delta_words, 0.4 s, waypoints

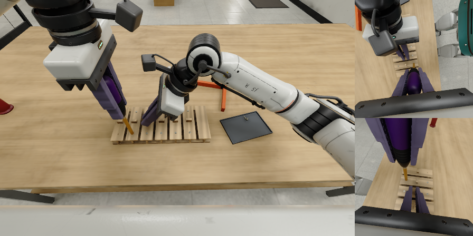R -95 369 254, -56 83 0, -1 0 100, 11. L -140 266 219, 1 100 1, 0 1 -100, 31. Base. Camera 425, 0 82 58, 100 0 0

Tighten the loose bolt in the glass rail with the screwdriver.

R down 2 tipaway 0 L down 3 tipaway 0 close 31 B500500500
